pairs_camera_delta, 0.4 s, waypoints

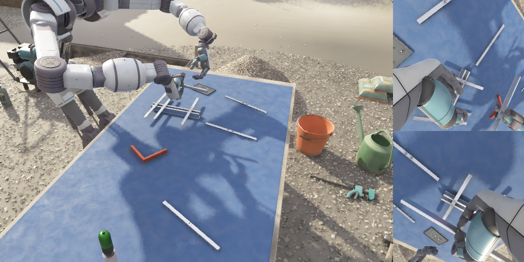R -77 -240 1590, 36 -38 85, -10 89 44, 1, tips 24 42 133, 27 71 136, 9 56 79. L -11 -344 1735, -59 62 -51, -41 -78 -48, 34, tips 21 -31 153, 34 -85 155, 9 -85 155. Base. Camera 968, 2 -81 -59

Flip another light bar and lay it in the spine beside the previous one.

R: position x=+47 y=-54 z=+44 rotation rx=+7.4 ry=+1.8 rz=-8.0 grip=-1 thumb thumb_x=+0 thumb_y=+5 thumb_z=-1 index index_x=+1 index_y=-6 index_z=-3 middle middle_x=+0 middle_y=+0 middle_z=+0 | L: position x=+22 y=-16 z=+1 rotation rx=-1.1 ry=-24.6 rz=+4.5 thumb thumb_x=+0 thumb_y=+0 thumb_z=+0 | base forward=+0 left=+0 turn_left=+0.0
